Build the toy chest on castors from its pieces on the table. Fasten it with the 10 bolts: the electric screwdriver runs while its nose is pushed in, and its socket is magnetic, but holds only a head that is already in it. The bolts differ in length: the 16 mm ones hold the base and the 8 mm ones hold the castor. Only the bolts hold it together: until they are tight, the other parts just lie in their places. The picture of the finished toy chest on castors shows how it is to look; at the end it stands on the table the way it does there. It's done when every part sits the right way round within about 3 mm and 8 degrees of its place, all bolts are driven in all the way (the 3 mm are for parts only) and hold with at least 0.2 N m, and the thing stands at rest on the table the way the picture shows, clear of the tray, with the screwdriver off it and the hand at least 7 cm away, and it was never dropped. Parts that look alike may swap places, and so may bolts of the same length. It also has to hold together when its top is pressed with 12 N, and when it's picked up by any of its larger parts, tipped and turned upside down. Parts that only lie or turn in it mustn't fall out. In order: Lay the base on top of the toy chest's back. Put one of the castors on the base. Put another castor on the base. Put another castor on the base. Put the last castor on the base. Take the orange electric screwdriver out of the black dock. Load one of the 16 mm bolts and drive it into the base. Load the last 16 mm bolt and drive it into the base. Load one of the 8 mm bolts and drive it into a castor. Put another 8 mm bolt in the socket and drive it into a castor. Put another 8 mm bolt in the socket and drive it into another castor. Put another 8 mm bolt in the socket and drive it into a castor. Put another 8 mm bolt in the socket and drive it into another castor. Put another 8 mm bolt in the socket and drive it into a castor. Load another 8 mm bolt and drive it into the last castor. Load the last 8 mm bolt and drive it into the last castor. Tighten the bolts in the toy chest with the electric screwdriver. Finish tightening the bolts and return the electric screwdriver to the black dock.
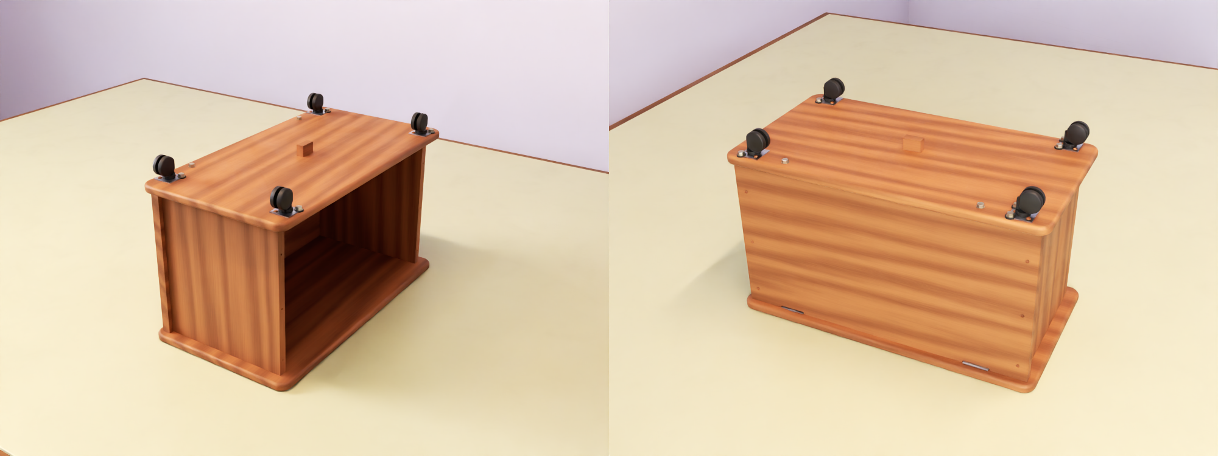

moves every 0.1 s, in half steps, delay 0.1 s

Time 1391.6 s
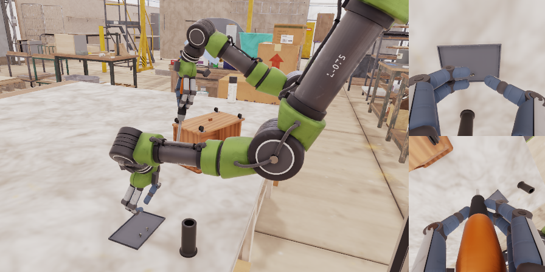C522 R483568490487597478545486412019t500483644i512521646m488517646e576547472 L461630427490600501550504586022t500521630i512481631m488481631e538558381

R436552402479506512500 L512546458469502484500
R438548409479506512500 L508538481
R446540420481506513500 L505524493
R460528443486504509500 L504512499498500500500
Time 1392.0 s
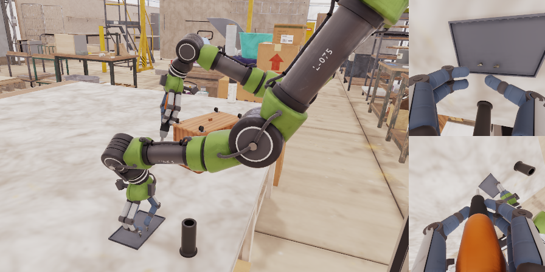C522 R472578473480592467543478413019t500483644i512521646m488517646e574546467 L463638416502597477552519583023t500521629i512480631m488480631e530554384

R475520462491504506500
hold
L502498500
R502496500500500502500
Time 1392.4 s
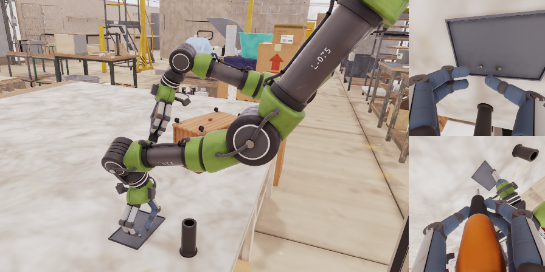C522 R465582465475589461542474413019t500483644i512521646m488517646e572545465 L463640416502597476552519583023t500521629i512480631m488480631e529554385

R502496500
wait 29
Lt500498500i500502500m500502500
L502500500500494500500t500495500i500505500m500505500
L502506500500488500500t500495500i500505500m500505500
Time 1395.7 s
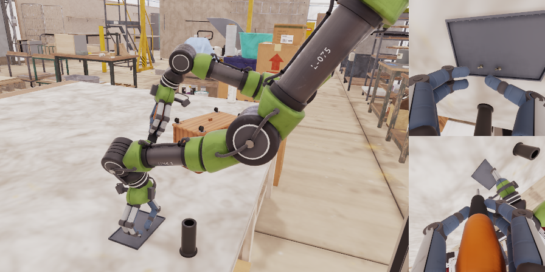C522 R465582465475589461542474413019t500483644i512521646m488517646e572545465 L463640416502597476552519583023t500521629i512481631m488480631e529554385

L502510500500480500500t500495500i500505500m500505500
L504512501500480500500t500499499i500501499m500501499
L502510500t500497499i500503499m500503499
L502508500t500495497i500504498m500504498
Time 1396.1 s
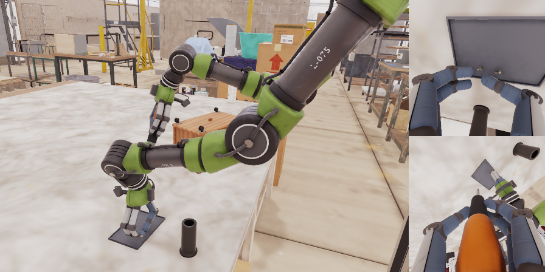C522 R465583465475589461542474413019t500483644i512521646m488517646e572545465 L463642416505597476545519587012t500515629i512486631m488486631e528553385

L502508500
L502506500t500496498i500503499m500503499
L502506500
L502506500t500503503i500498502m500499502
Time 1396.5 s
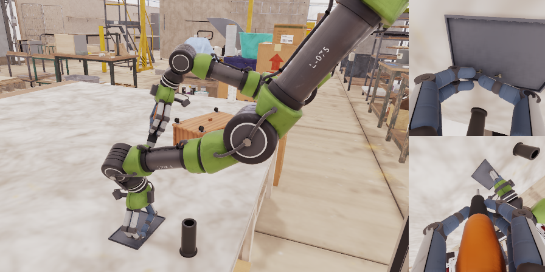C522 R465582465475589461542474413019t500483644i512521646m488517646e572545465 L463644416506597477542519589004t500510627i512489629m488489629e528553385

Li500498502
hold
hold
L504498501
Lt500502502
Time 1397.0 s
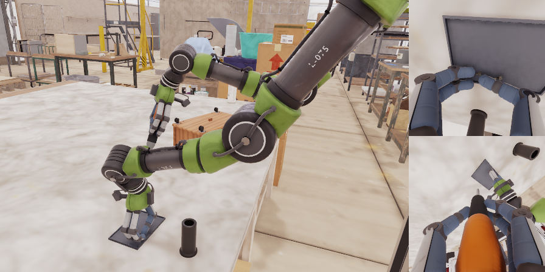C522 R465583465475589461542474413019t500483644i512521646m488517646e572545465 L463644416505597477542519589006t500512629i512488631m488489631e527553385

hold
Lt500503502
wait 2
Lt500501501i500501500m500501500
Lt500498499i500502499m500502499
hold
Lt500498499i500502499m500502499
Lm500502499
L502498500t500499500
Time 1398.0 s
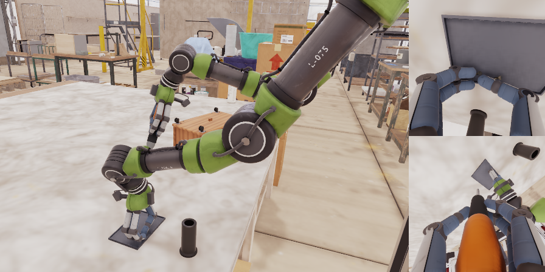C522 R465583465475589461542474413019t500483644i512521646m488517646e572545465 L463645416505597477542519589002t500510628i512490630m488491630e527553385

Lt500499500i500501500
L502500500t500499500m500501500
Lt500499500i500501500
Lt500499500i500501500m500501500
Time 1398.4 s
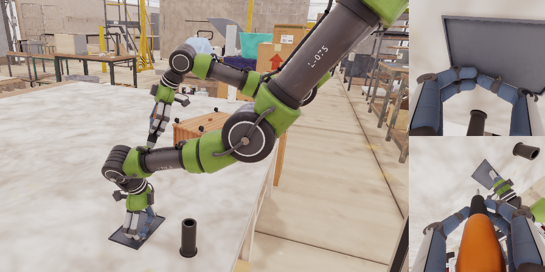C522 R465582465475589461542474413019t500483644i512521646m488517646e572545465 L463645416505597477542519589000t500509628i512491630m488492629e527552385

L504500499
Li500501500m500501500
Lt500499500
Li500501500
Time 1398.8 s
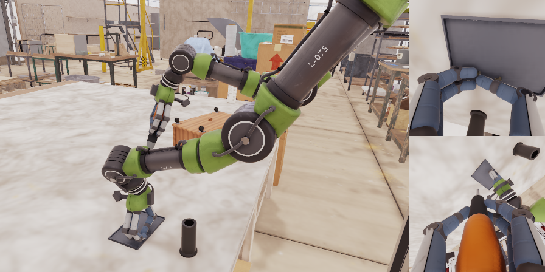C522 R465583465475589461542474413019t500483644i512521646m488517646e572545465 L463645416505597477542519589000t500508627i512492630m488493629e527552385

L502500500m500501500
Li500501500
hold
hold
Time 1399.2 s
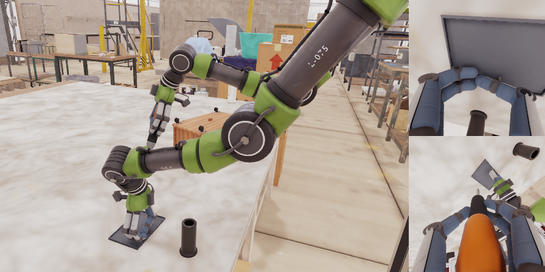C522 R465582465475589461542474413019t500483644i512521646m488517646e572545465 L463645416505597477542519589000t500507627i512492629m488494629e527552385

Li500501500
hold
L502498502502500500500
L501498506504500501500
